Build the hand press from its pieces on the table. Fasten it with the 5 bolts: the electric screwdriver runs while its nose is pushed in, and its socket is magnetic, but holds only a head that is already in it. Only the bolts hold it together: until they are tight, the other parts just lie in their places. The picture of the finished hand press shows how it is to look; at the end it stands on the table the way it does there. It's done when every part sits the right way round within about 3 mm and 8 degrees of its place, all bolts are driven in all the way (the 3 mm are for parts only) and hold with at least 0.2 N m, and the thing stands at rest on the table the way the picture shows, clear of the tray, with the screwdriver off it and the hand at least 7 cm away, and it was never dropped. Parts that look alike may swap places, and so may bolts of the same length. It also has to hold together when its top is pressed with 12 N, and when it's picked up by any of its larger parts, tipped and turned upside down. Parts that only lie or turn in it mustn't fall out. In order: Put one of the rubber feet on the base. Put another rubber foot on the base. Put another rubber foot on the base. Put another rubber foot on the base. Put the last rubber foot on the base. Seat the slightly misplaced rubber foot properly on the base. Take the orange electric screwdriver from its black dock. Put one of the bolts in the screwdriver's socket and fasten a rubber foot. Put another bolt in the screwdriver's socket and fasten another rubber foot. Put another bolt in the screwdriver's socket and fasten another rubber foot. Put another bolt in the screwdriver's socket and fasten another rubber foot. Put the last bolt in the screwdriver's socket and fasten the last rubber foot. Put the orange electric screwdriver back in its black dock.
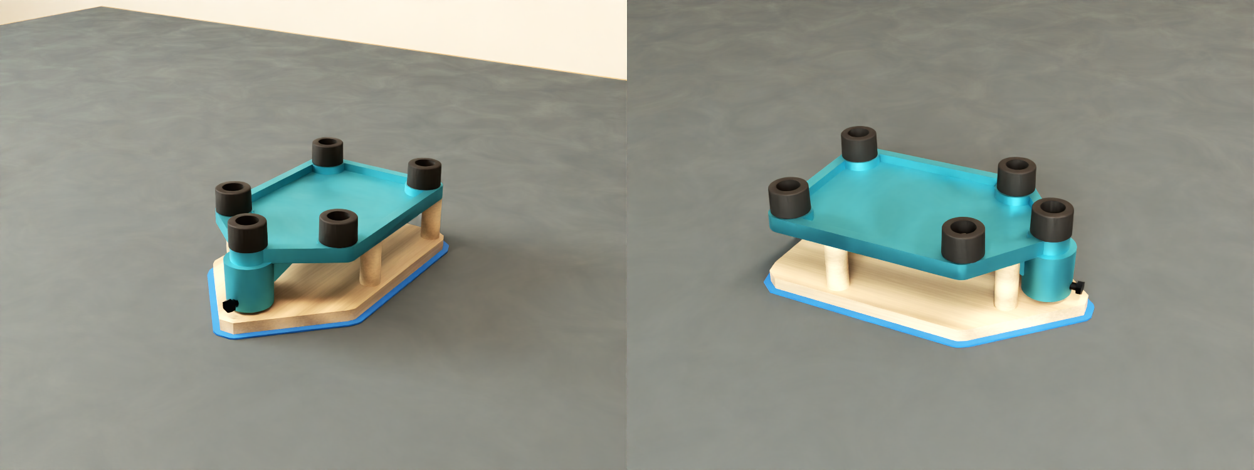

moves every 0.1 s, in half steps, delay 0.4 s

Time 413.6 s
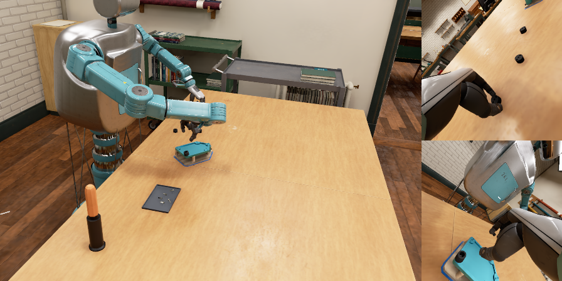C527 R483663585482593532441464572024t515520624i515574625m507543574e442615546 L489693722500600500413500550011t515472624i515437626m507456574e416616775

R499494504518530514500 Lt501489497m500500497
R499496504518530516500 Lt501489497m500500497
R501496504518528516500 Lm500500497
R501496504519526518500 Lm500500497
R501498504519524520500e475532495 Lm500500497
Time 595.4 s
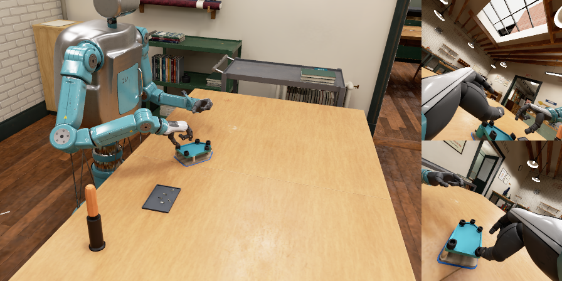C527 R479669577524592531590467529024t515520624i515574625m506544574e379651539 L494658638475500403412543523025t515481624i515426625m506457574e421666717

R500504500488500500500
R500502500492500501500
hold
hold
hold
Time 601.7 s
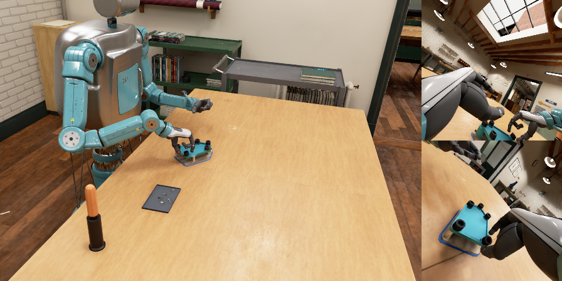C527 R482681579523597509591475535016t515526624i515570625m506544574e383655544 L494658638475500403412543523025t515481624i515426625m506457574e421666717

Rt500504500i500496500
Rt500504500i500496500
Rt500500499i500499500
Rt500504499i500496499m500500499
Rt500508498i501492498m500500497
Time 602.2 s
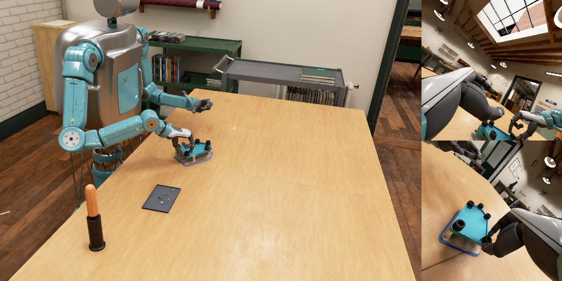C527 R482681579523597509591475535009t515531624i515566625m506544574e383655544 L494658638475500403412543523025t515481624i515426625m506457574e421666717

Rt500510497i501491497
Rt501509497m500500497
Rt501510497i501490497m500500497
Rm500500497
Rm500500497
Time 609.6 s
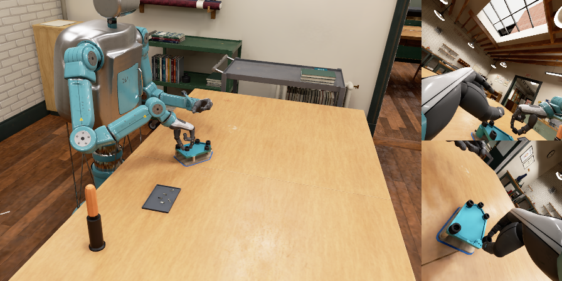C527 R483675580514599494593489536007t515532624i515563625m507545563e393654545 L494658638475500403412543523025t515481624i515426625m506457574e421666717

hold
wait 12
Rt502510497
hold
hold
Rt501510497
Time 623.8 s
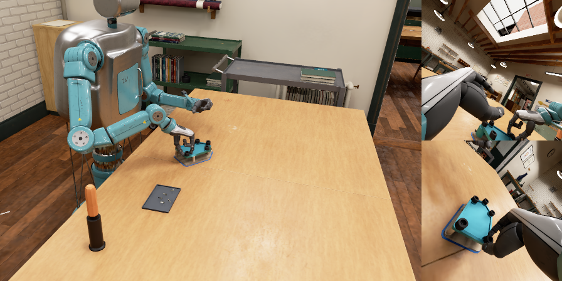C527 R482682580513599495593489536011t514530624i515567625m507545563e390654544 L494658638475500403412543523025t515481624i515426625m506457574e421666717

R500496500t500499500m500500502
R498490500m500500502
R498482500t500495500i500504500m499500502
R496472501
R494460503m500501502
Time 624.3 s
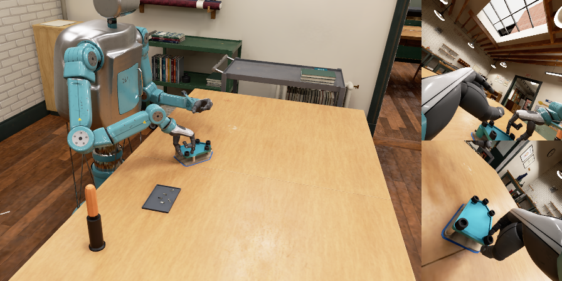C527 R482682580513599495593489536017t515524624i515570625m507543572e390654544 L494658638475500403412543523025t515481624i515426625m506457574e421666717

R492446503
R494442501506500499500
R498452498518500498500
R499460496530500498500
R499456496536502497500
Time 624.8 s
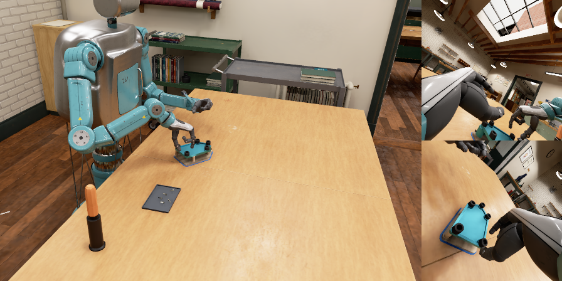C527 R481675580513599496593489536024t515520624i515574625m506543574e392653543 L494658638475500403412543523025t515481624i515426625m506457574e421666717

R497450496536502497500
R497448496536500497500
R499448496538500497500
R499448496538502497500
R499448496538502495500
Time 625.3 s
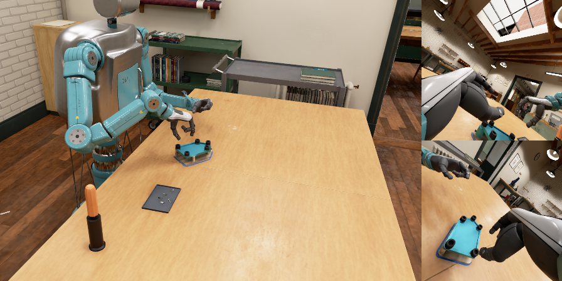C527 R481660581516597520593479531025t515519624i515574625m507544574e391650539 L494658638475500403412543523025t515481624i515426625m506457574e421666717

R498448498538500495500
R498448498538500497500
R500448498538500497500
R500450498538502497500e500514516
R498450498536502497500
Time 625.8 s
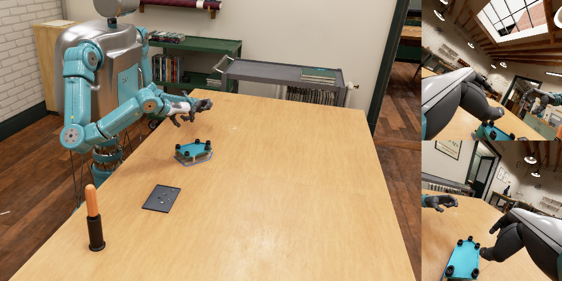C527 R480646581519584551592466521025t515519624i515574625m507544574e388650538 L494658638475500403412543523025t515481624i515426625m506457574e421666717

R498450498536500497500
R498450498538500497500
R498450498538500497500
R498452498538502495500
R500450500538502495500
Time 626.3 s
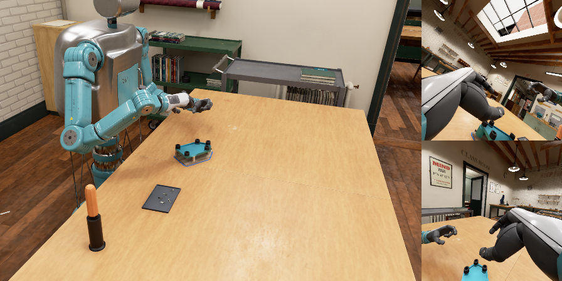C527 R480631581522562575591458508025t515519624i515574625m507544574e388652541 L494658638475500403412543523025t515481624i515426625m506457574e421666717

R498450502538500497500
R498450500536500497500
R498452500536502497500
R498454500536502495500
R500462502532500496500
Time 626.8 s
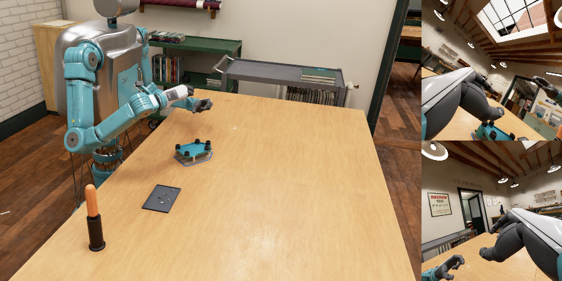C527 R479617582524532591589455492025t515519624i515574625m507544574e389656547 L494658638475500403412543523025t515481624i515426625m506457574e421666717

R500470502524500499500
R500478502516500498500e509508521
R500486502510500499500
R500494500
hold
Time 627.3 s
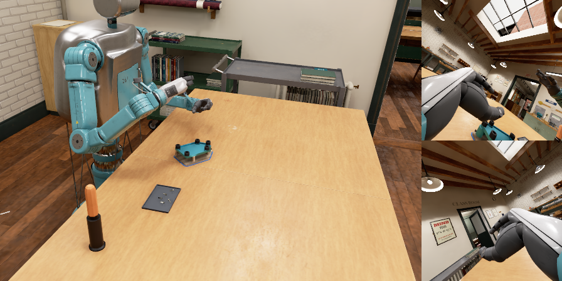C527 R479605582525505597588457479025t515519624i515574625m507544574e391660553 L494658638475500403412543523025t515481624i515426625m506457574e421666717

hold
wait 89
L500490500
L500478500
L500472500
L500472500
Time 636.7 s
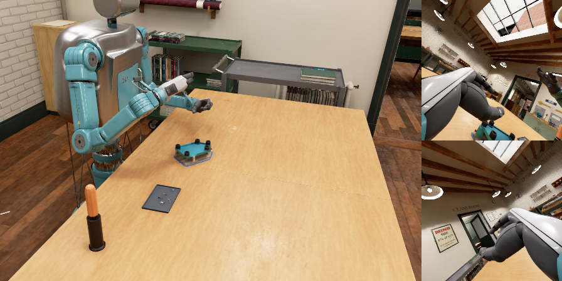C527 R479603582525500597588458477025t515519624i515574625m507544574e392660555 L494658638475500403412543523025t515481624i515426625m506457574e421666717

L500480500
hold
hold
hold
hold
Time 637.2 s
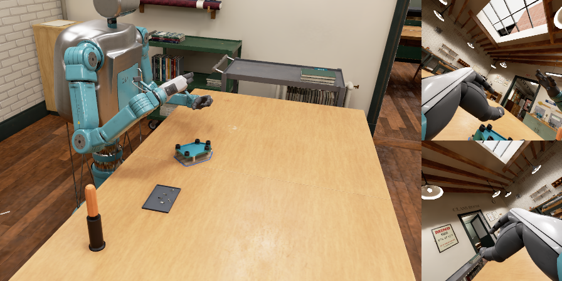C527 R479603582525500597588458477025t515519624i515574625m507544574e392660555 L494652638475500403412543523025t515481624i515426625m506457574e421666719

hold
B500499500
B500494500
B500488500
B500481500
R500500498 B500474500
B500467500
B499461500
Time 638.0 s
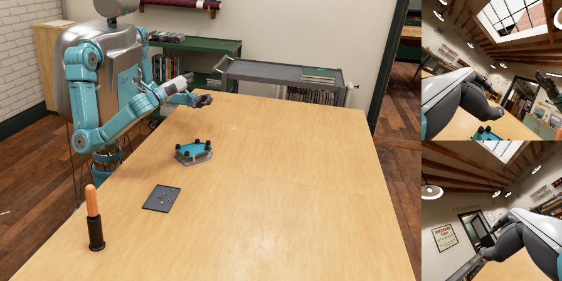C527 R479603581525500597588458477025t515519624i515574625m507544574e391660552 L494652636475500403412543523025t515481624i515426625m506457574e421666717

B499456500
B500451500
B500446500
B500442500
B499438500
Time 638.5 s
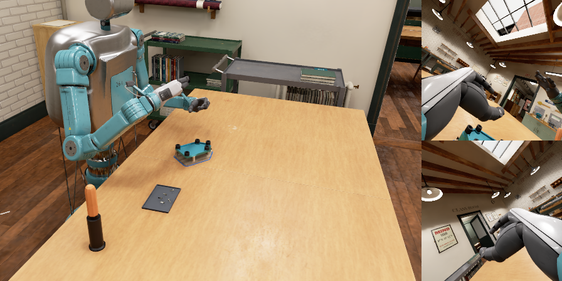C527 R475603567525500597588458477025t515519624i515574625m507544574e388660539 L490652622475500403412542523025t515481624i515426625m506457574e417666704

B499435500
B499432500
B500431500
B500430500
L500500500 B500429500
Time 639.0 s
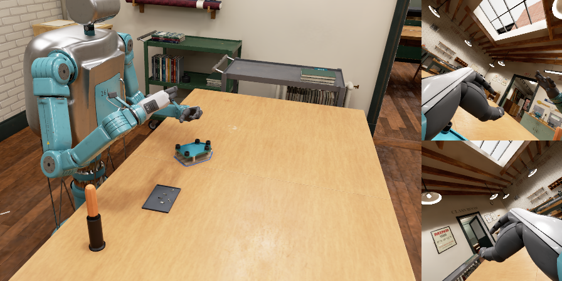C527 R466603534525500597588458477025t515519624i515574625m507544574e378660502 L480652589475500403412543523025t515481624i515426625m506457574e407666667

B499429500
B499429500
B499431500
B500433500
B500436500
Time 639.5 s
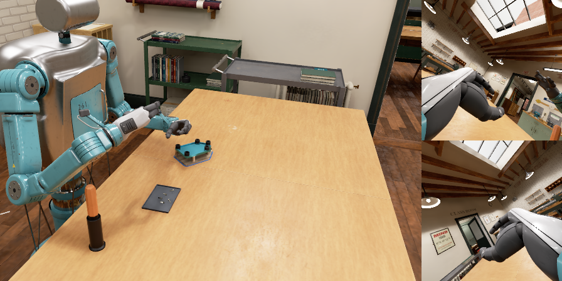C527 R456603496525500597588458477025t515519624i515574625m507544574e367660465 L470652551475500403412543523025t515481624i515426625m506457574e397666629

B499440500
B499444500
B500448500
B500452500
B500458500
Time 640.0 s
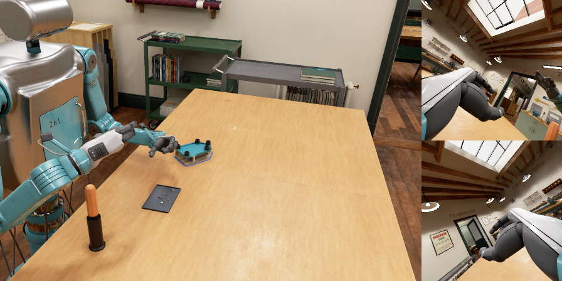C527 R446603460525500597588458477025t515519624i515574625m507544574e358660430 L460652515475500403412543523025t515481624i515426625m506457574e387666594

B499464500
B499470500
B500476500
B500483500
B500490500
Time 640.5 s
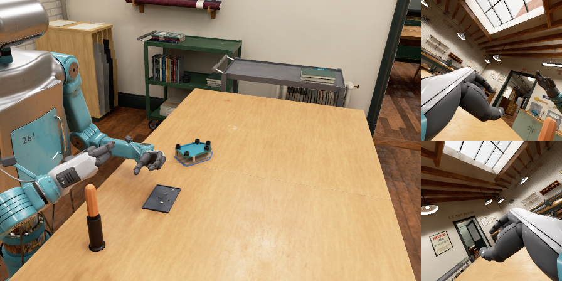C527 R439603434525500597588458477025t515519624i515574625m507544574e351660405 L453651489475500403412543523025t515481624i515426625m506457574e380666570

hold
hold
hold
hold
hold
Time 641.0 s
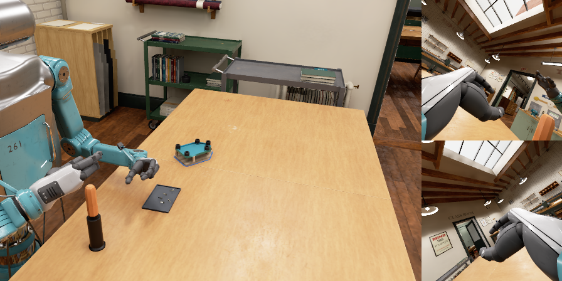C527 R436603425525500597588458477025t515519624i515574625m507544574e349660397 L450651480475500403412543523025t515481624i515426625m506457574e378666562

hold
hold
hold
hold
hold
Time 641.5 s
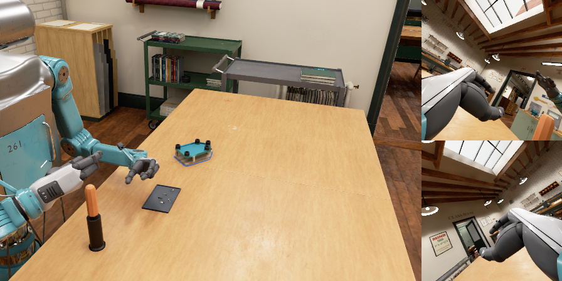C527 R436603425525500597588458477025t515519624i515574625m507544574e349660398 L451652480475500403412543523025t515481624i515426625m506457574e378666562

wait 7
L498498498t500503500i500496500
L486492490503504504500t500509500i500491500
L475486477505508507500t500509500i500491500
L461478465506514511500t500507500
L450472456506518515500
L439468450509520519500
L432464445511522521500
L432462443511522521500
L433462440511522521500
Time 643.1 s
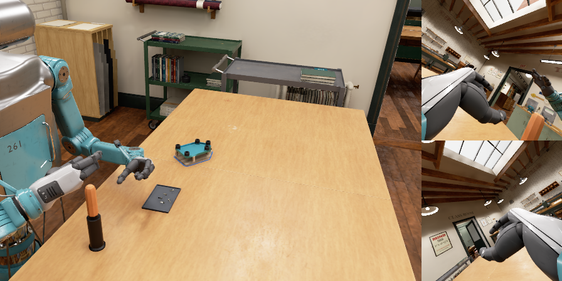C527 R436603425525500597588458477025t515519624i515574625m507544574e349660398 L444648475467501405412536531038t515490624i515417625m506457574e380664566

L431462441511522521500
L434464444511522521500
L441468452509520519500
L452474458508518515500
L465480468506512511500
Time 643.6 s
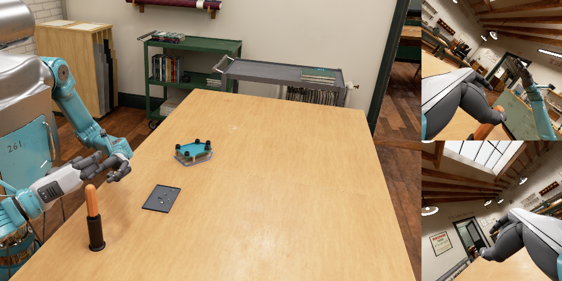C527 R436603425525500597588458477025t515519624i515574625m507544574e349660398 L426639460449502414415516550039t515491624i515416625m506457574e392660571

L477486479505508507500
L486494490
L495498497
hold
hold
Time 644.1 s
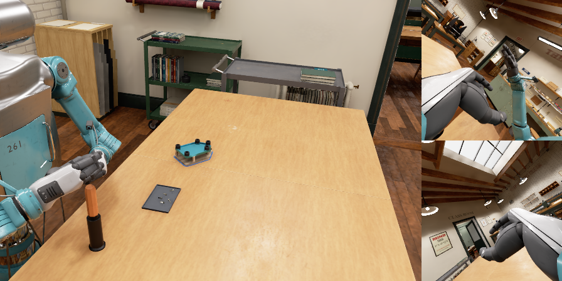C527 R436603425525500597588458477025t515519624i515574625m507544574e349660398 L413632450437500422422502563039t515491624i515416625m506457574e396661564

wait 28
Lt505497501i501500500m500500501
Lt531480498i503501496m500497509
Lt551456485i505504489m499486523
Lt547436467i506502485m499469532
Lt519431456i504504485m499469525
Lt500453467i503498491m500474513
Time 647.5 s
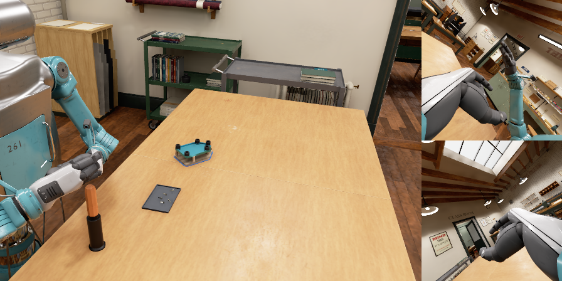C527 R436603425525500597588458477025t515519624i515574625m507544574e349660398 L411631449436500423423500564037t519489625i515416625m506457575e397661562

Lt496479483i502498495m500485504
Lt494493496
Lt496497499
hold
Rt500498501i500502501 Lt498499500
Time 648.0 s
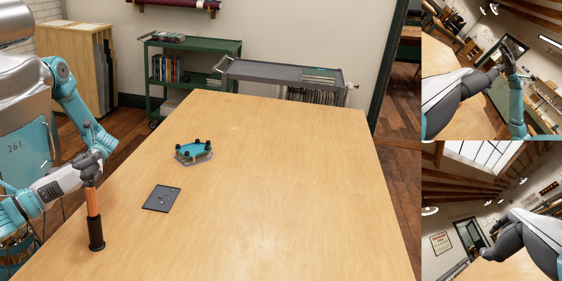C527 R436603425525500597588458477025t515519624i515574625m507544574e349660398 L411631449436500423423500564000t569409581i522421606m505421610e397661562

Rt500491502i500510502
Rt500481502i500521501
Rt500474499i500524498
Rt500478497i500520496
hold
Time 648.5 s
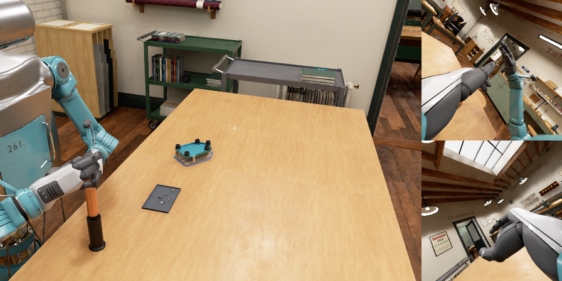C527 R436603425525500597588458477030t515516625i515578627m507544574e349660398 L411631449436500423423500564000t564404579i523419604m505416611e397661562

hold
hold
hold
Ri500498501
Rt500505501i500488502 L500504500
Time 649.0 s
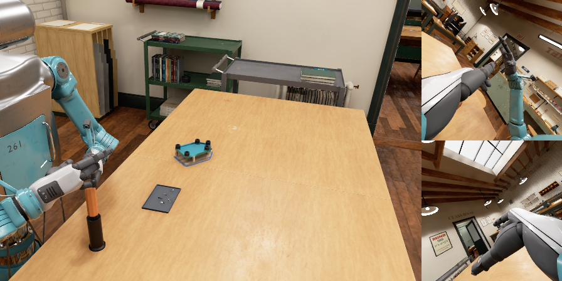C527 R436603425525500597588458477071t515488623i515605624m507544574e349660398 L411631449436500423423500564000t564404579i523419604m505416611e397661562

Rt500511501i500482498 L500512500
Rt500513501 L500524500
Rt500511498i500490489 L502532500
Rt500510493i501490485 L502538498
Rt500512485i501489487 L500542498
Rt501511484i502490493 L500542500
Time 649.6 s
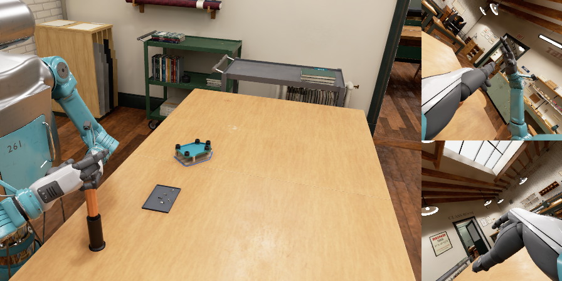C527 R436603425525500597588458477053t515498624i515588623m507544574e349660398 L411634449436500423423500564000t564404579i523419604m505416611e396661563

Rt501510489i501490499 L500538500
Rt501511495i501489500 L500530500
Rt501510499i501490500 L500524500
Rt501510500i501494500 L500518500
Rt501507500i501496500 L500514500
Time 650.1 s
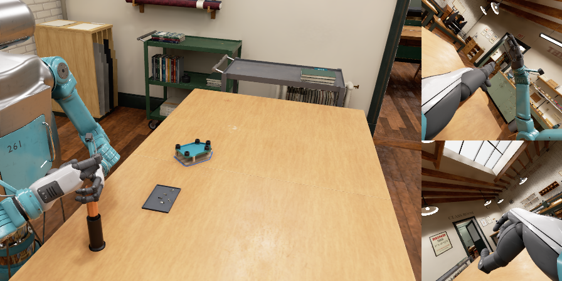C527 R436603425525500597588458477026t516516608i517571608m507544574e349660398 L412644448436500423423500564000t564404579i523419604m505416611e394662565

Rt500506500i500498500 L500508500
Rt500498499i501497499m500500499
Rt500504497i501491496m500500497
Rt502511494i503486492
Rt502515493i503487492m500500497
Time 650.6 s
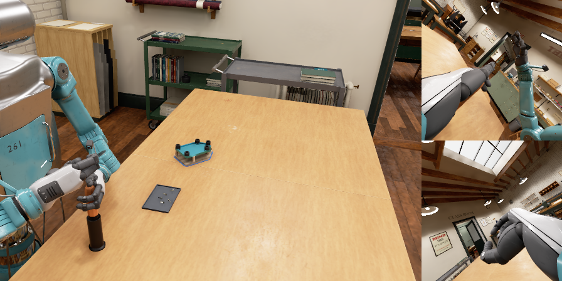C527 R436603425525500597588458477008t517530607i518561608m507544574e349660398 L412648448436500423423500564000t564404579i523419604m505416611e392662565

Rt500497502i498508503m500500502
Rt499495504i497511506 Li499512494m500513493
Ri498510505 L502500498i499506496m500507495
L501500496t498499500i500506497m500506496
L501500496t497498500i500505497m500506496
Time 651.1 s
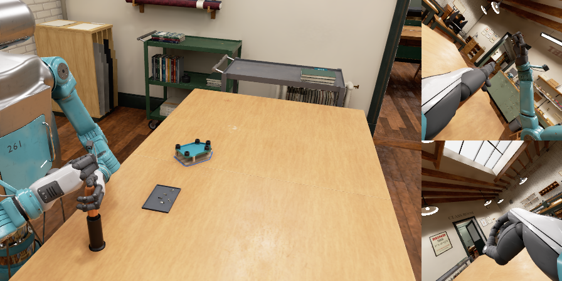C527 R436603425525500597588458477000t518538603i520551603m507544571e349660398 L412648448436500423423500564000t564404579i523419604m505416611e392662565

L501500496t495498499i500506496m500507496
L501500496t496498499i500507495m500508495
L501500496t496499499i500506495m500507495
L501500496t496498499i500506495m500507494
L501500496t495498499i500505495m500506495
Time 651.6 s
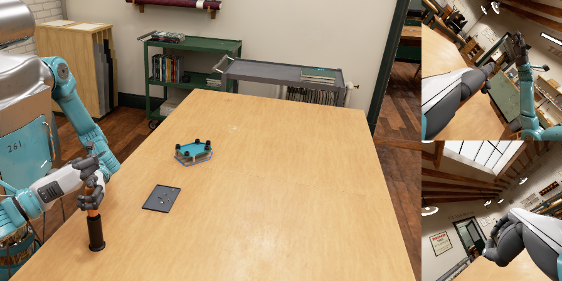C527 R436603425525500597588458477005t517533606i518561608m507544574e349660398 L412648448436500423423500564000t561403579i523431598m505429602e393662564

Li500505495m500506494
Li500505494m500505494
Li500504494m500505494
Li499503495m500504495
Li499503495m500503495
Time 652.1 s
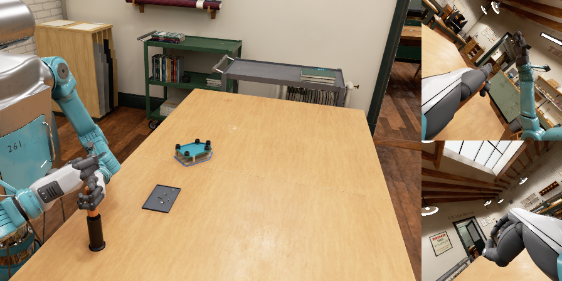C527 R436603425525500597588458477005t517533606i518561608m507544574e349660398 L412648447436500423423500564000t555400578i523440590m505440594e393662563

Li500503495m500503495
Li500502495m500503494
Li500502495m500502495
Lt501501500i500502495m500502495
Lt504502501i500502495m500502495
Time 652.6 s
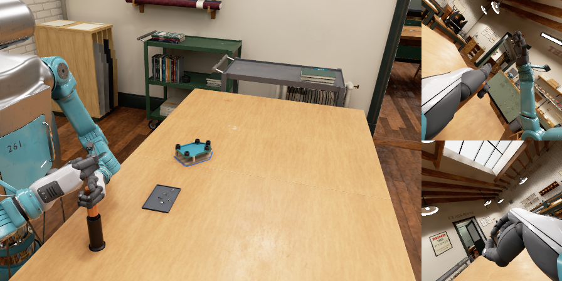C527 R436603425525500597588458477005t517533606i518561608m507544574e349660398 L412648447436500423423500564000t554400578i522446581m505446585e393662563

Lt507503502i500502495m500502495
Lt508503502i500502495m500501495
Lt506503501m500501495
Li500501495m500501495
Li500501495m500501495
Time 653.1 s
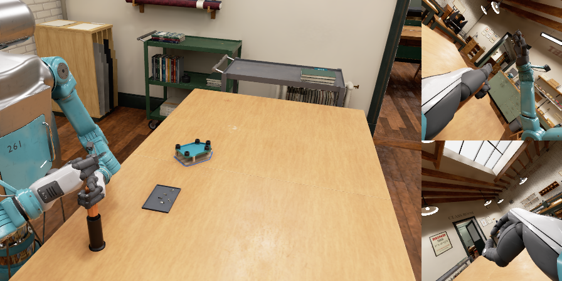C527 R436603425525500597588458477005t517533606i518561608m507544574e349660398 L412648447436500423423500564000t557401578i522448577m505449578e393662563

Li500501495m500501495
Li500501495m500501494
hold
Li500501495m500501494e491504493
hold
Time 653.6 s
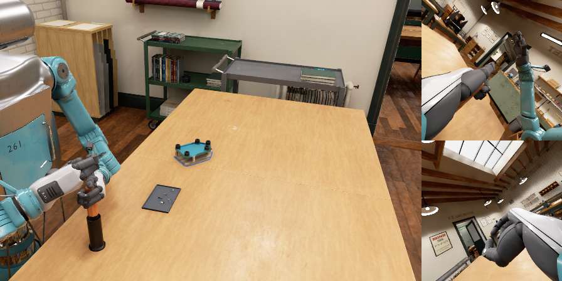C527 R436603425525500597588458477005t517533606i518561608m507544574e349660398 L412648446436500423423500564000t564405580i522451575m505452575e393662563

Li500501495
Lm500500494
Li501501495
Li501500494m500500494
Li500500494
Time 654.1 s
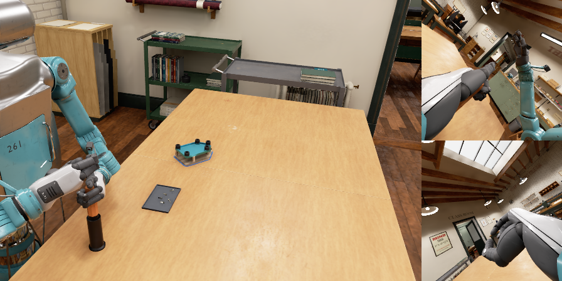C527 R436603425525500597588458477005t517533606i518561608m507544574e349660398 L412648446436500423423500564000t565405580i522454574m505454573e392663562

Li500500494m500500494
hold
Li500500494m500500494
Lm500500494
Lm500499493
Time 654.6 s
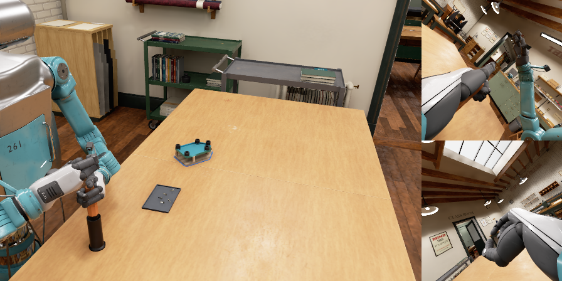C527 R436603425525500597588458477005t517533606i518561608m507544574e349660398 L412648446436500423423500564000t565405580i522455572m505456572e392663562

Li500500494m500499493
hold
Lm500499493
L502502502500500500500i501500494
hold
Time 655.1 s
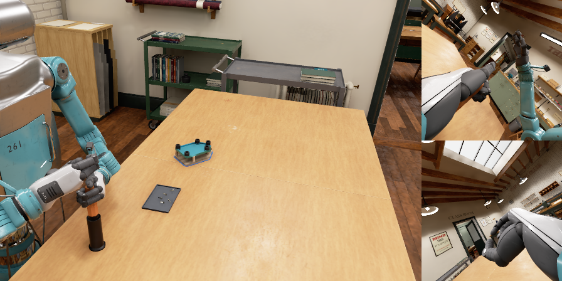C527 R436603425525500597588458477005t517533606i518561608m507544574e349660398 L412648446436500423423500564000t565405580i522457571m505457571e392663562

Lm500499493
Li500499494
hold
hold
Li500499494
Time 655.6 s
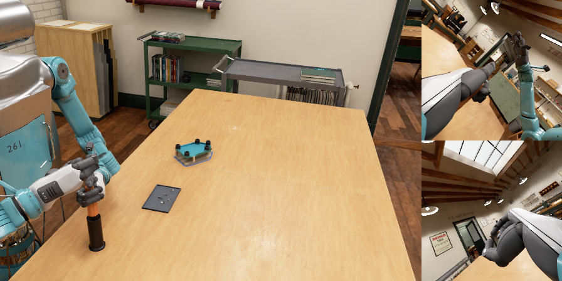C527 R436603425525500597588458477005t517533606i518561608m507544574e349660398 L412648446436500423423501564000t565405580i522458571m505458570e392663562

hold
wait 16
L502494502
L502482502
L502462502i501499494m501499493
L502448502
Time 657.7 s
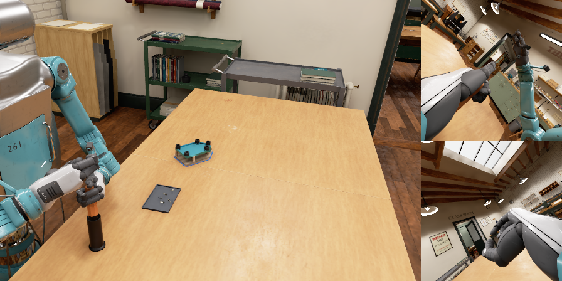C527 R436603425525500597588458477005t517533606i518561608m507544574e349660398 L412648446436500423423501564000t566405579i522458570m505458570e392663562

L500438502i501499493m500498493
L500432500m500498493
L500426500
L500424500i500498493m500498493
L500432500
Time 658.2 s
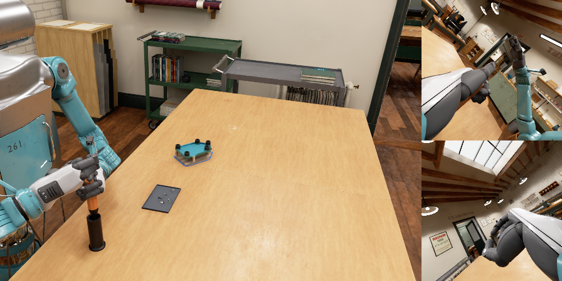C527 R436603425525500597588458477005t517533606i518561608m507544574e349660398 L413642446436499423423500564000t565405579i522459569m505460569e394662562

L500442500i500498493m500498493
L500454500
L500466500m501497493
L498480500i501498493m501497493
hold
